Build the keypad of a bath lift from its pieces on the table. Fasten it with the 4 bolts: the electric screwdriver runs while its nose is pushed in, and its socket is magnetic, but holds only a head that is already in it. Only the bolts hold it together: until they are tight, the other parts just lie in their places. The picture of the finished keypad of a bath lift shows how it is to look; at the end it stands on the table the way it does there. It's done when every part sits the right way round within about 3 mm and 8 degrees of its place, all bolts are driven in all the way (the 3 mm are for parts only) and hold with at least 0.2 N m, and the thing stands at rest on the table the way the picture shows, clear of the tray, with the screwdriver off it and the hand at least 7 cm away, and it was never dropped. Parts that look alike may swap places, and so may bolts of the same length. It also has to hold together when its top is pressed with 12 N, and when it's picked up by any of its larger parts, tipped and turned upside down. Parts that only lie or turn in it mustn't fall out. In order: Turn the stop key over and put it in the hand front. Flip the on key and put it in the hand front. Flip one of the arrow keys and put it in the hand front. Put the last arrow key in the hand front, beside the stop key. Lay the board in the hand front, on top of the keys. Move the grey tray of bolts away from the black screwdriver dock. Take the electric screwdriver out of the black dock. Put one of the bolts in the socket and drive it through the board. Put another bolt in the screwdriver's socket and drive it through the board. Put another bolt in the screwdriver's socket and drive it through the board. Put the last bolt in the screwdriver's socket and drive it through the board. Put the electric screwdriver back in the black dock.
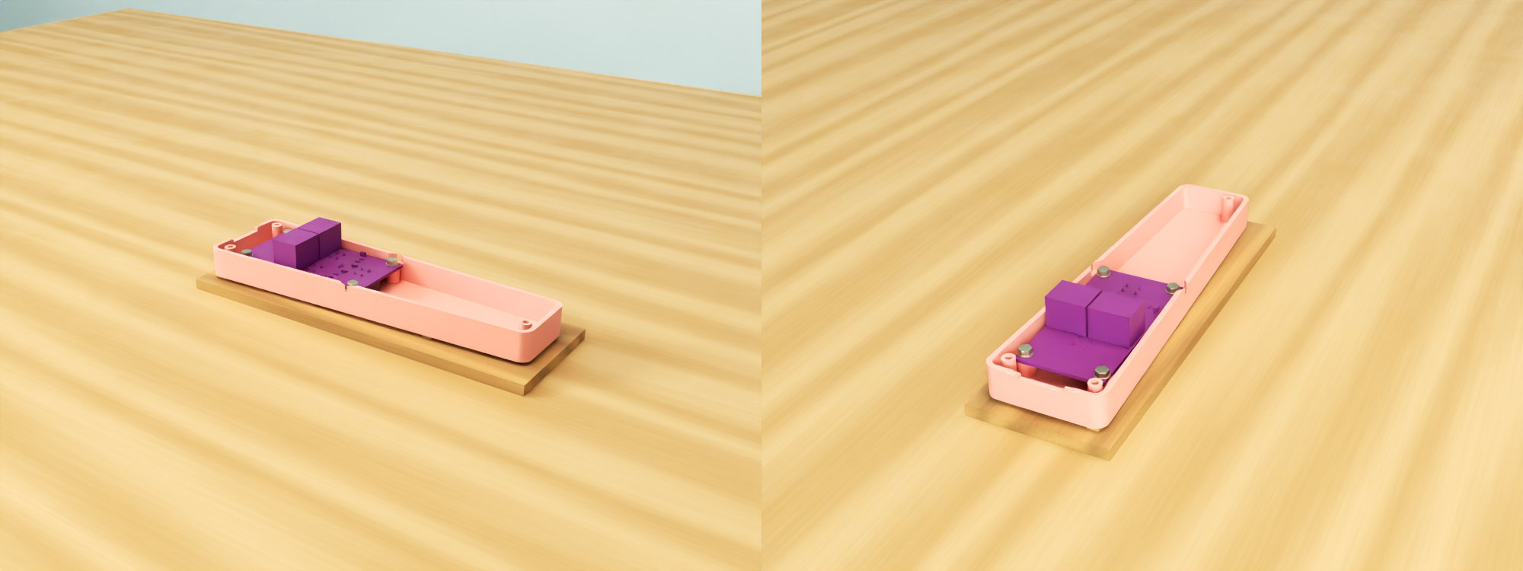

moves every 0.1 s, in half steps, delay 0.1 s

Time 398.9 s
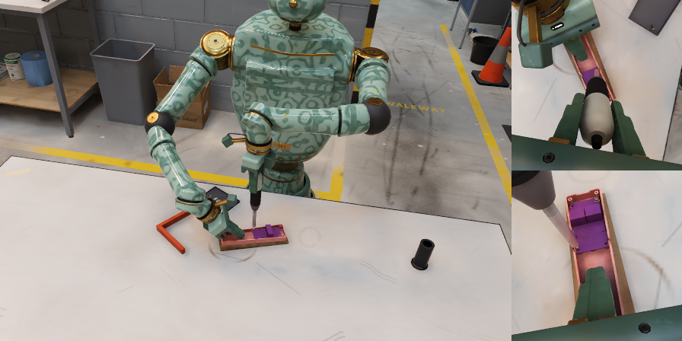C538 R500744479566574514520501402000e435686537 L509703486500600501543499590030e581645492

hold
hold
hold
hold
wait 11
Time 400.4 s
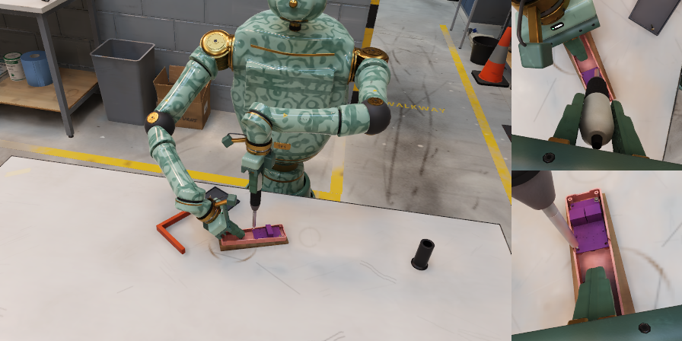C538 R500744479566574514520501402000e435686537 L509703486500600501543499590030e581645492

hold
hold
hold
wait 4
R498502500 L502498502
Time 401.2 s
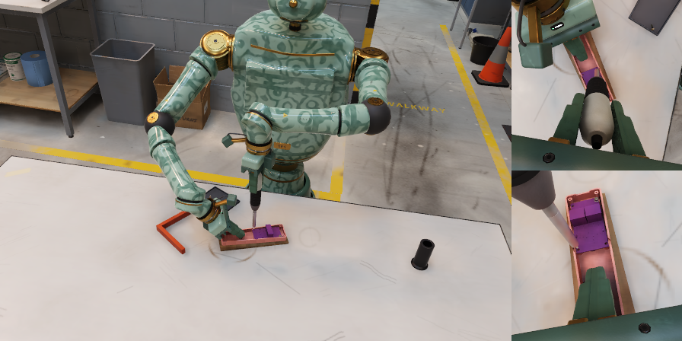C538 R500744479566574514520501402000e435686537 L509703486500600501543499590030e581645492

R498504500500500502500 L502500502
R500506502 L500502502
R500506502 L500502502
R500506502
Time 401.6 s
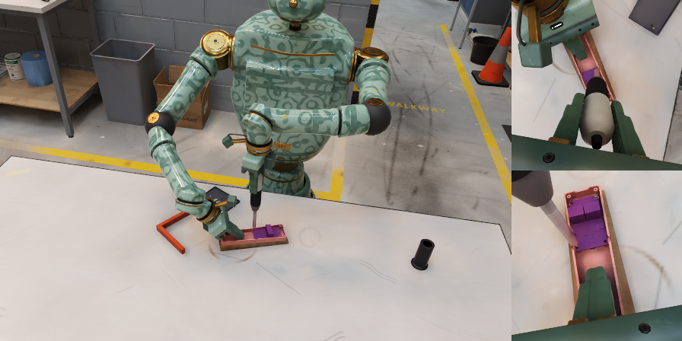C538 R499745480565574515520502402000e435686537 L509704487500600501543499590030e581646492

R498506502
R498510502
R498514502
hold
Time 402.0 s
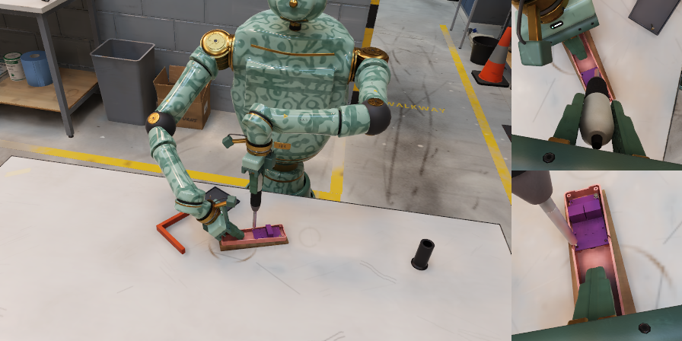C538 R499746480566574514520501402000e435686537 L509704487500600501543499590030e581646492

L500498500
hold
hold
hold
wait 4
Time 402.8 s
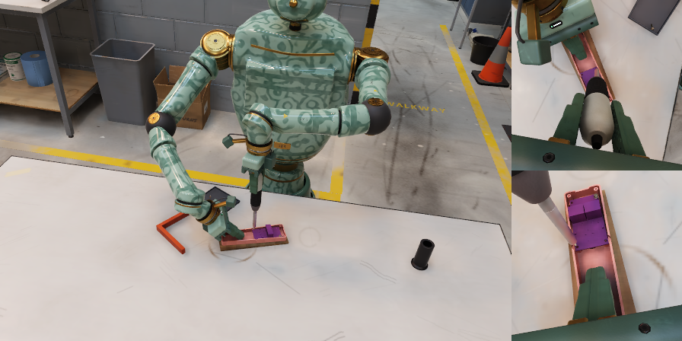C538 R499746480566574515520501402000e435687537 L509704487500600501543499590030e581646492

hold
hold
hold
hold
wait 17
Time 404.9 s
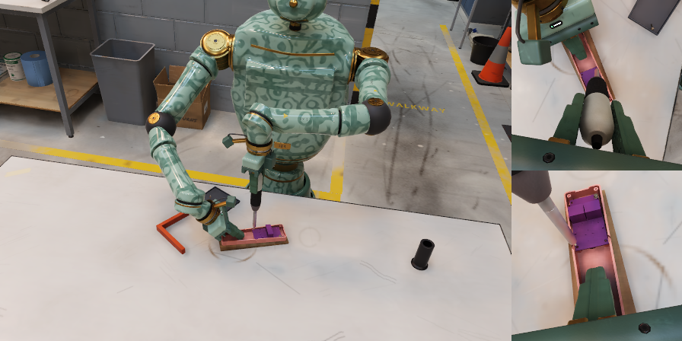C538 R499746480566574514520501402000e435687537 L509704487500600501543499590030e581646492

hold
hold
hold
hold
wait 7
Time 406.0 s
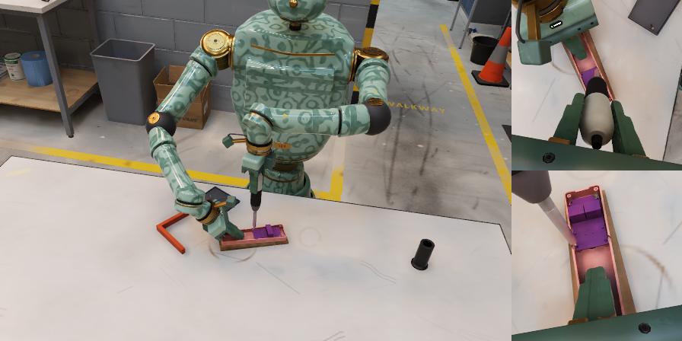C538 R499746480566574514520501402000e435687537 L509704487500600501543499590030e581646492

hold
L500502498
L499504496
L500504498
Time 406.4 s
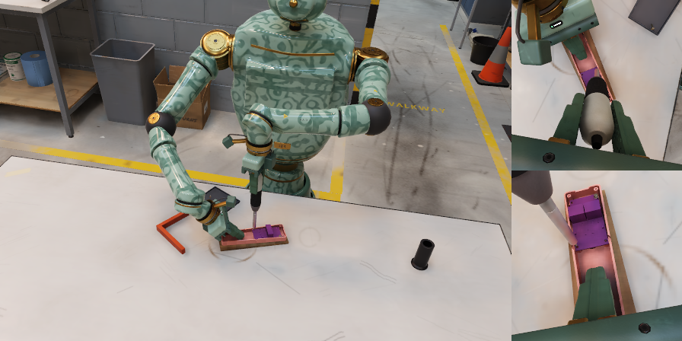C538 R499746480566574514520501402000e435687537 L509704487500600501543499590030e581646492

hold
L500502500
L500502500
L500504500
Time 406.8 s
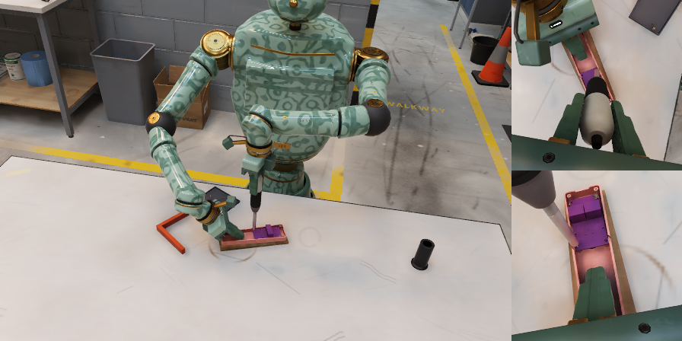C538 R499746480566574514520501402000e435687537 L509705487500600501543499590030e581647492

hold
hold
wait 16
R499514504 L500500498
R499516504 L500502498
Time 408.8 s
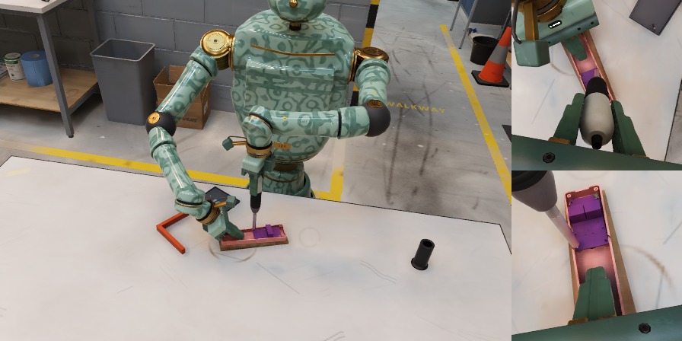C538 R499746480566574514520501402000e435687537 L509706487500600501543499590030e581647492

R499518504 L500504500
R499520504 L500504500
R499522504 L500506500
L500508498
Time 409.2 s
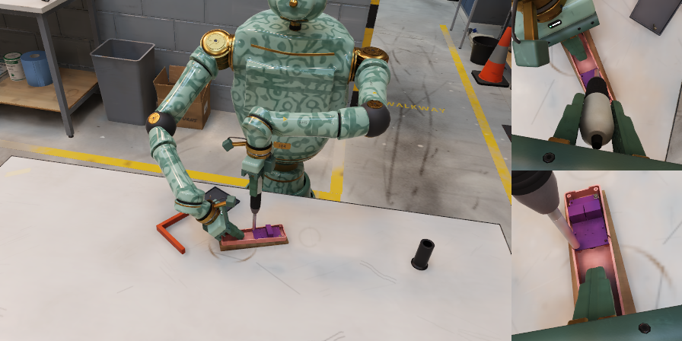C538 R499746480566573514520501402000e436687537 L509706487500600501543499590030e581648492

R497524505 L500512498
L500512498
L500512498
hold
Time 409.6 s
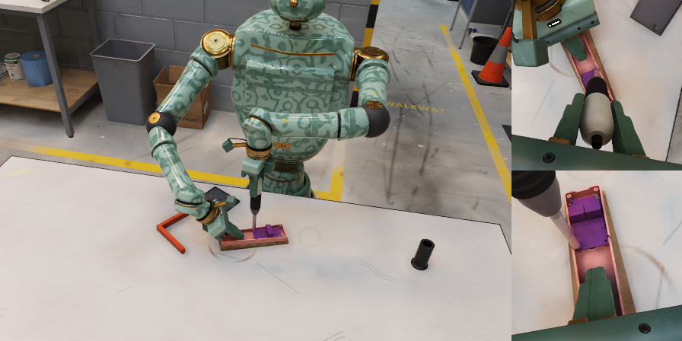C538 R499746480567573514520501402000e436687537 L509707487500600501542499591030e581648492

hold
L500510498
hold
hold
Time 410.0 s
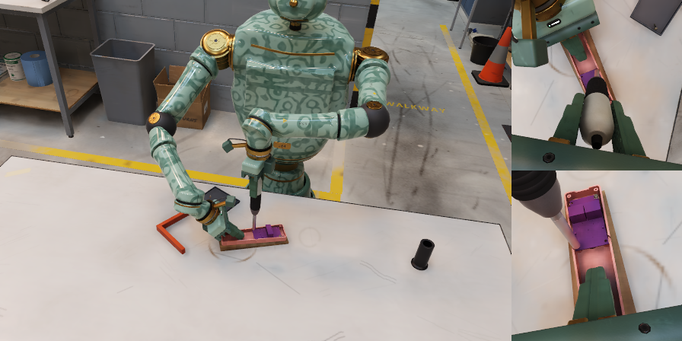C538 R499746480567573514520501402000e436687537 L509707487500600501542499591030e581648492

hold
L500510500
hold
hold
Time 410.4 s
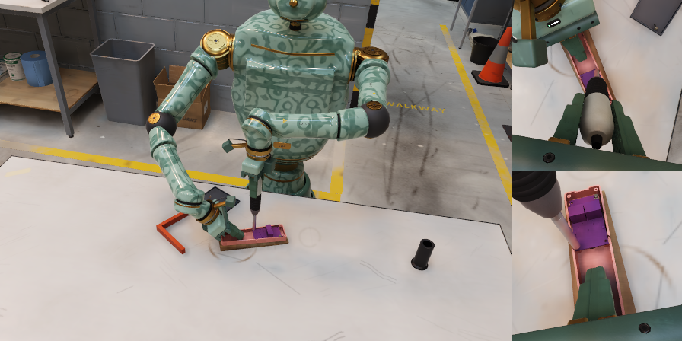C538 R499746480567573514520501402000e436687537 L509708487500600500543500591030e581648492

L502510498
hold
hold
L500510498
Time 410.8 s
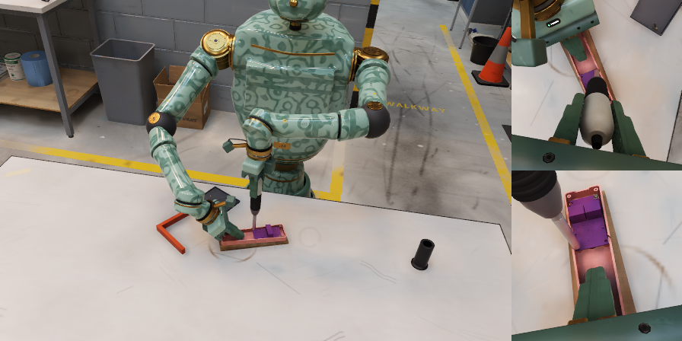C538 R499746480567573514520501402000e436687538 L509708487500600501543500591030e581649492

hold
hold
hold
L502510498
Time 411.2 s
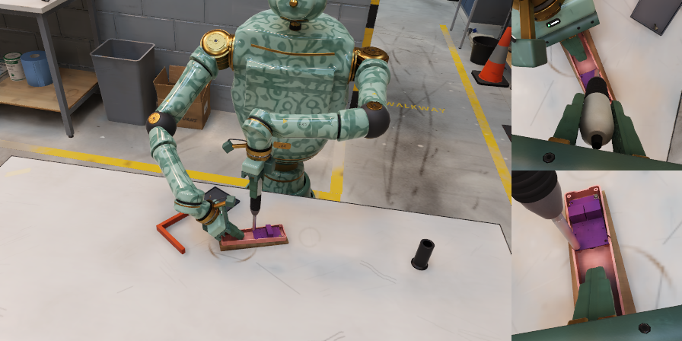C538 R499746480567573514520501402000e436687538 L509708487500600501542499591030e581649492

hold
L502510500
L500510500
L500512498502500498500
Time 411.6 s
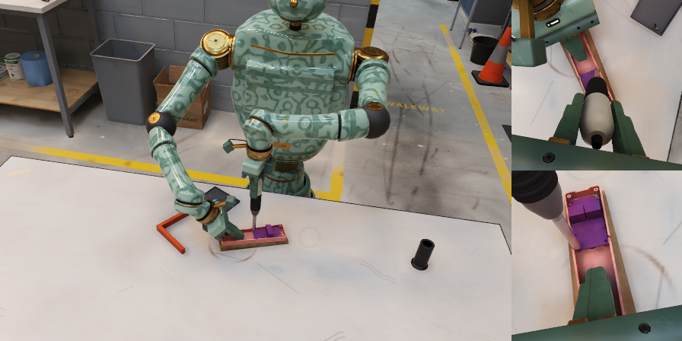C538 R499746480567573514520501402000e435687538 L509708487500600500542500591030e581649492

hold
hold
hold
hold
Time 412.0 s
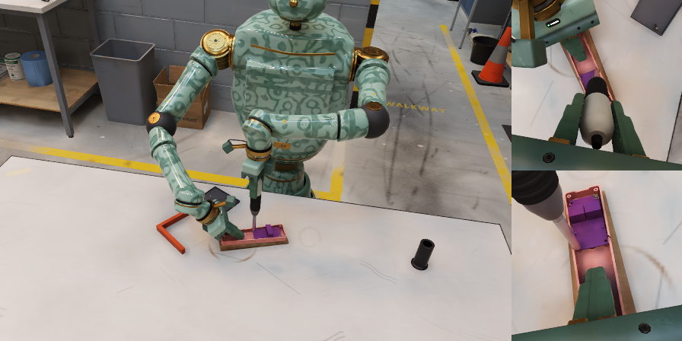C538 R499746480567573514520501402000e436687538 L509708487500600501542499591030e581649492

hold
hold
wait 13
L500506498
L500502498
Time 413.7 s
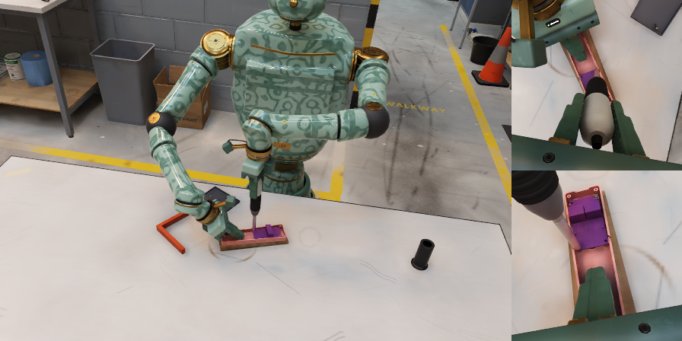C538 R499746480567573514520501402000e435687538 L509708487500600501542499591030e581649492

L500498498
L502492498
L502486498e502498500
L501470496
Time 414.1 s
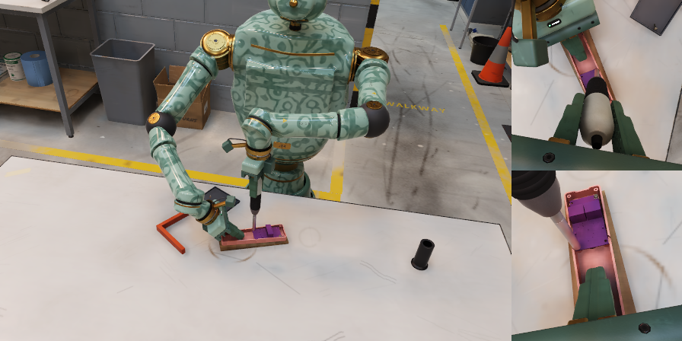C538 R499746480567573514520501402000e435687538 L509707487500600501542499591030e581648492

L500456498
R499520504 L498440498
R499516504e500496500 L496424499
R497506503501500504500 L496410499
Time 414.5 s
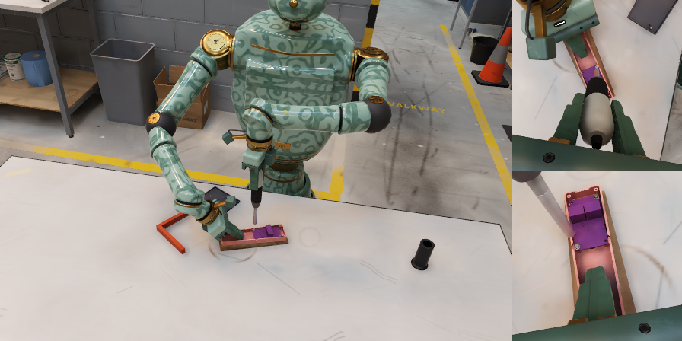C538 R499746480566573514520501402000e435686537 L509696487500600501542499591030e581640492

R497492503 L498404500
R494474501 L498412502
R494456499 L501430504
R491454498 L501454504
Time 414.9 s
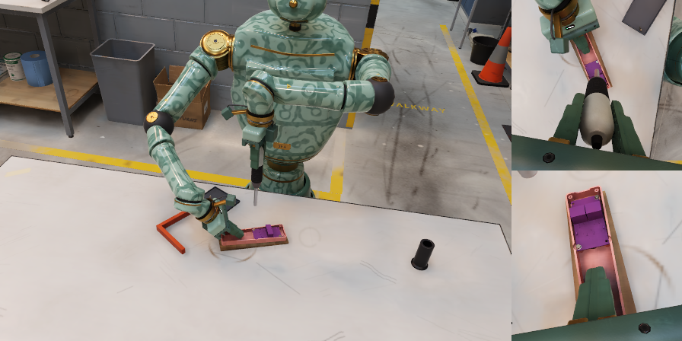C538 R498742480566574514520502402000e433684537 L509678487500600502542498591030e580628494

R492458500 L502476498
R494472499
R498486500
R500496502 L500498502
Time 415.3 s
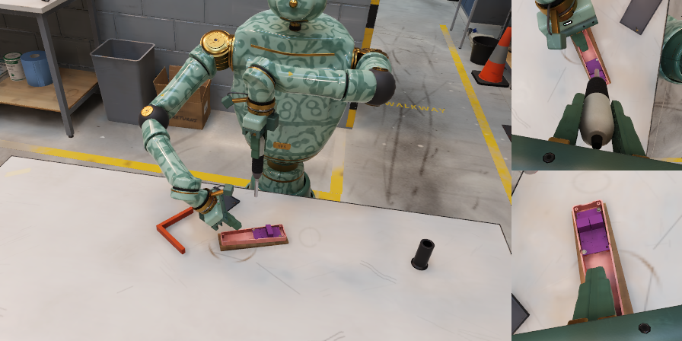C538 R497734479565574514520502402000e430681537 L509673486501600501542498591030e580626495

R500498502
hold
hold
hold
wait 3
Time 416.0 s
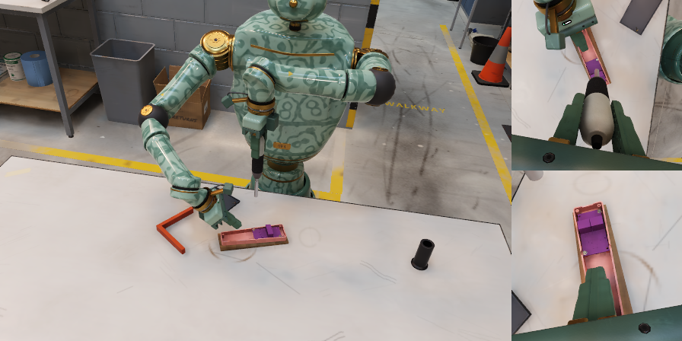C538 R497734479565574514520502402000e430680537 L509674486501600501542498591030e580626495

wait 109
R500498502500500500514
R496498511497494503507
R491496522493486506500
R480492539490474510504
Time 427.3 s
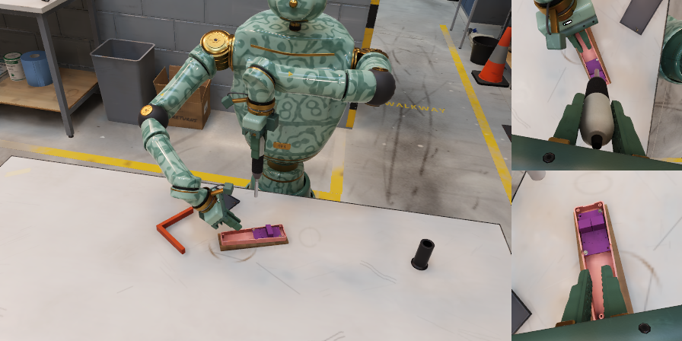C538 R496734481564575515523500403004e429680538 L509674486501600501542498591030e580626495

R472488553486462513505
R469488566485454516500
R467490575483448516507
R466494579485444516500
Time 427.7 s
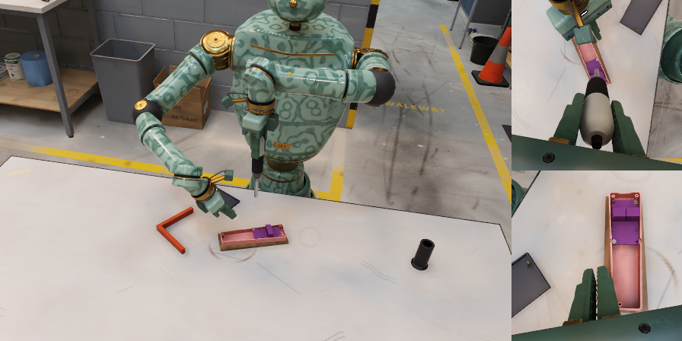C538 R491732492550583523549494413004e423677542 L509674486501600502542498591030e580626495

R465498577489444515500
R465504575491444514500
R463508577494442511500
R463512577496442511500
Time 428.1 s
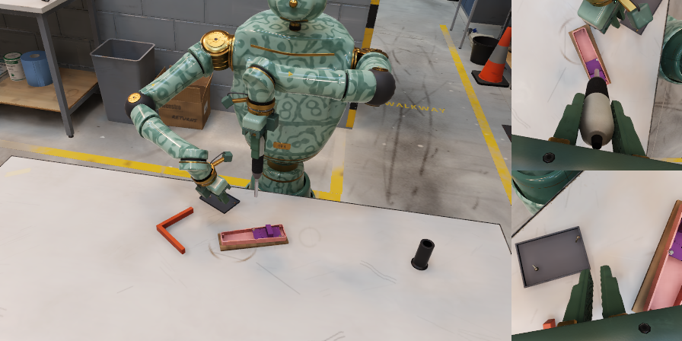C538 R484732508530590531580494440011e418674547 L509674486501600502542498591030e580626495

R462516580498442511500
R465520575502444510500
R469526566504450507500
R476532550503460505500
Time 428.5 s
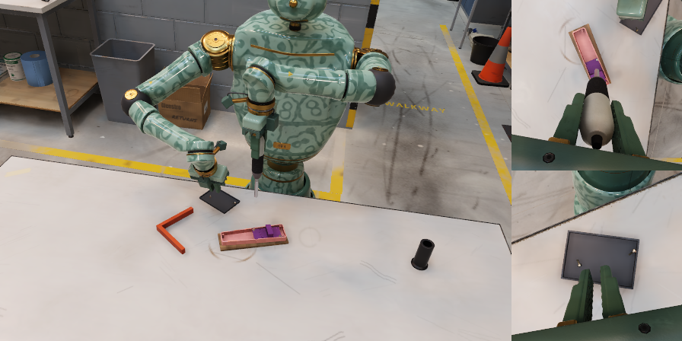C538 R476736523509592539597500477011e415675550 L509674486501600501542498591030e580626495

R483534534501474504500
R492530518500486502500
R495524507
R498514502
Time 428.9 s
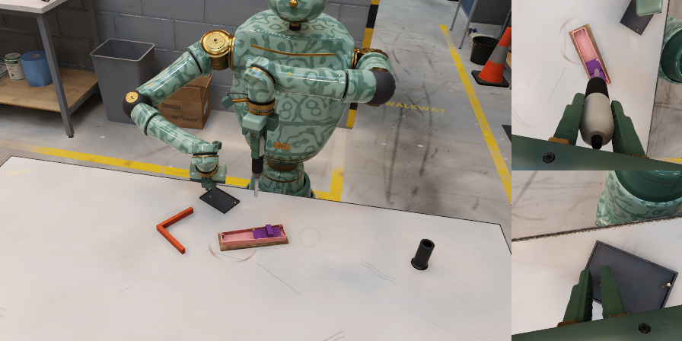C538 R473743529500592540600502494011e416678552 L509674486501600501542498591030e580626495

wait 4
R500500500
hold
hold
hold
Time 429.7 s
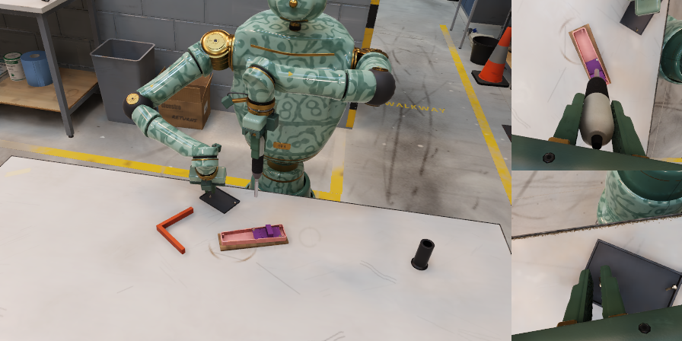C538 R473744529500592540600502494011e416678553 L509674486501600501542498591030e580626495

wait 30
R502504500502500500500
R502510500
R500510502
R500508502
R500508502
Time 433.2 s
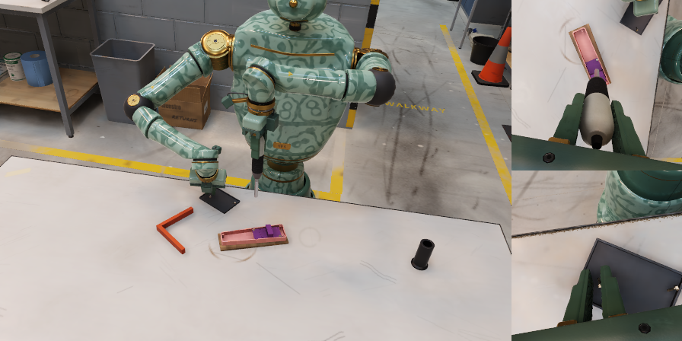C538 R473746529501591541600502494011e417680553 L509674486501600501542498591030e580626495

R500506500
R500504500
R502504502
R502504502
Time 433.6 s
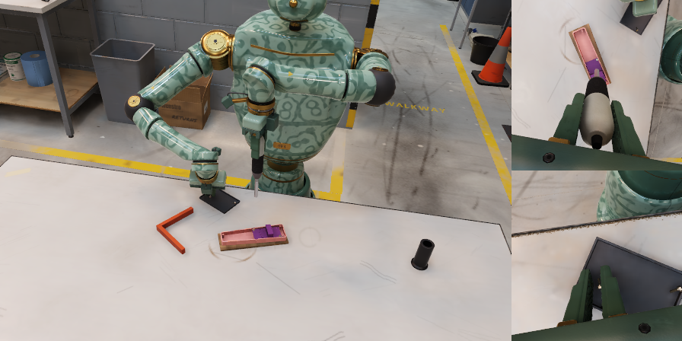C538 R473748529501591541600502494011e417680553 L509674486501600501542498591030e580626495

R500498502
hold
R500500500
hold
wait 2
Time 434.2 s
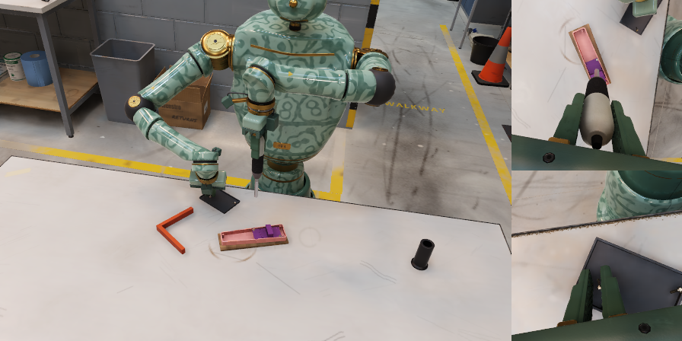C538 R473748529501591541600502494011e417680553 L509674486501600501542498591030e580626495

R502498500500500500489
hold
hold
R500500502
hold
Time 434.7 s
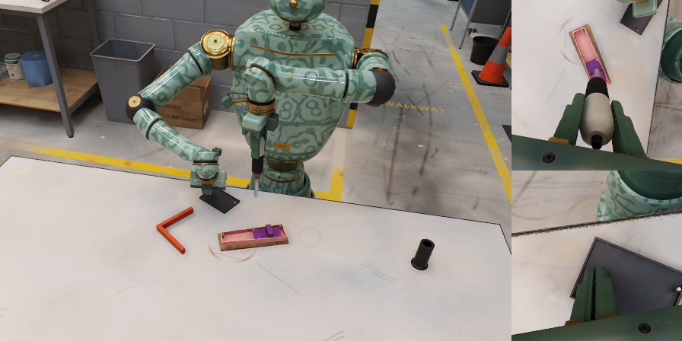C538 R473748529501591541600502494002e417680552 L509674486501600501542498591030e580626495

hold
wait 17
R500494500 L504498499502500502500
R500486500 L508500498505500503500
R507472496496498499500 L515504495509500506500
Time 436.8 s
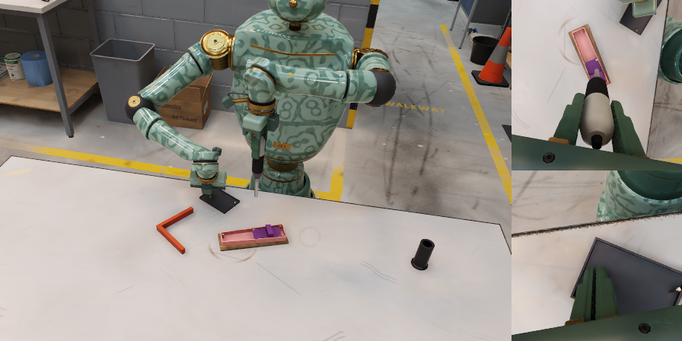C538 R473747529501591541600502494002e417680552 L509674486500600503542497590030e581626494

R516458490491494496500 L520506490515500511500
R530454477484486491500 L526508486517500513500
R545458464475478487500 L530508485519500514500
R557466453466472483500 L532508485519500514500
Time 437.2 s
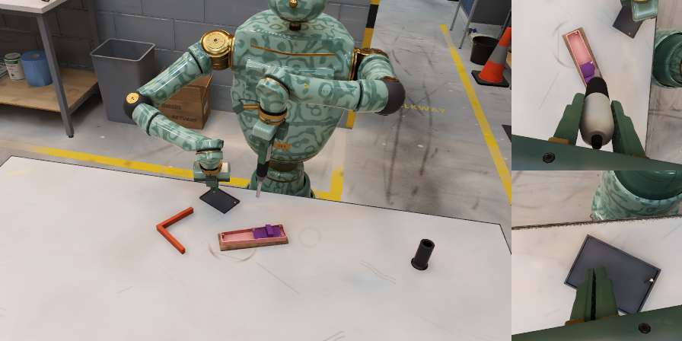C538 R479738524503595530600496504002e417677550 L514676483491598515543490590030e589632492

R566472445459468480500 L531508483521500514500
R569474442455468483500 L529508484521500514500
R570472444454466485500 L527510484519498514500
R571470442454466487500 L528510488519498514500
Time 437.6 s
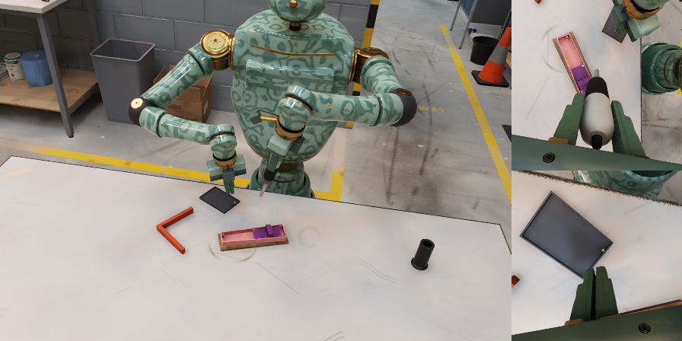C538 R494731512511599501595490530002e422681546 L520678480480593530544481588030e597639491

R569470440453466492500 L527508490519500514500
R562472446456470495500 L521510493517500511500
R554476456460474496500 L512516499512500508500
R538482469471480498500 L505516505507500505500
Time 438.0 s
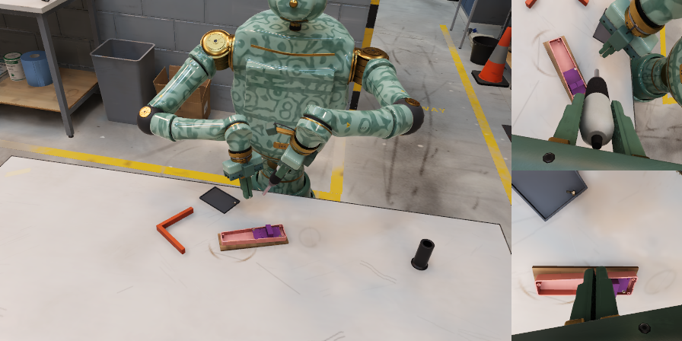C538 R507725501517595474585499552002e429685542 L525681478473587541546474585030e602645491

R524490478481488498500 L499512506
R512496489 L499506504
R503498497496498499500
L500498502500500502500
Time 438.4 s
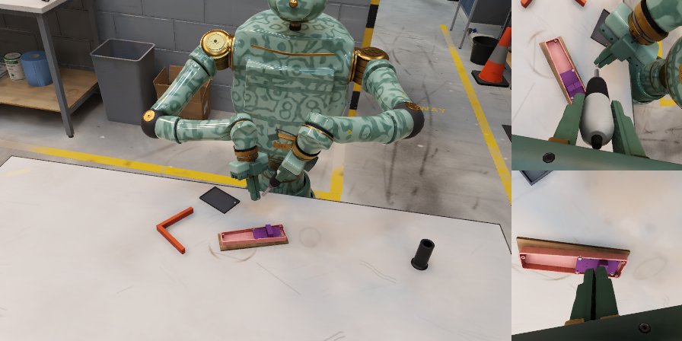C538 R511724498520592467582503557002e431686541 L525683479472586542546474585030e602647491

hold
hold
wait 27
L497504505
L490512512
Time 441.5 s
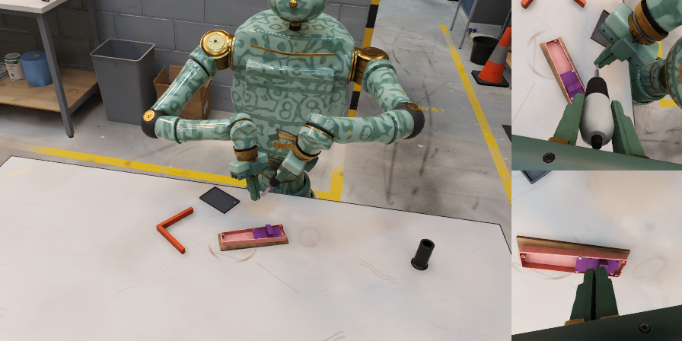C538 R510724498520592466582503557002e431686541 L525683479472586542547474585030e603648491

L487518515
L491518514
L494516509
L495512507
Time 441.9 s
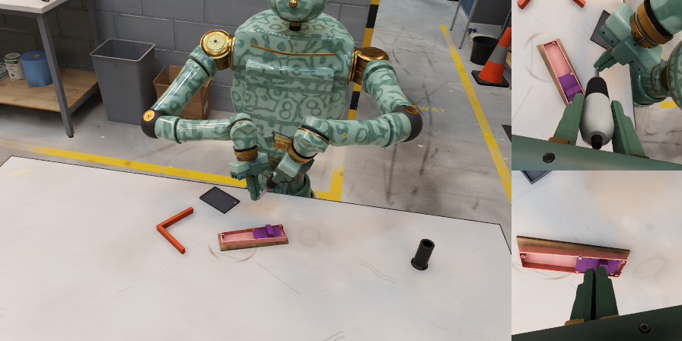C538 R510724498520592466582503557002e431686541 L523687481472586542547474585030e602651491

L497508507
R500498502 L499504504
hold
L500500500
